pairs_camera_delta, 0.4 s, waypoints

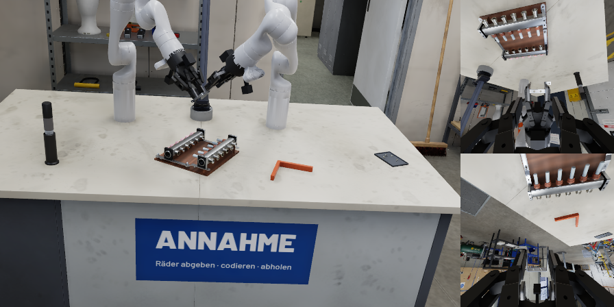R -112 -208 1674, 51 85 -7, 60 -30 74, 35. L -49 -226 1615, -61 42 67, -61 29 -74, 49. Camera 1566, 7 -90 -42

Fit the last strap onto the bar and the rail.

R: position x=+0 y=+0 z=+0 grip=-34 | L: position x=-26 y=+20 z=+30 rotation rx=-0.3 ry=-0.2 rz=-0.9
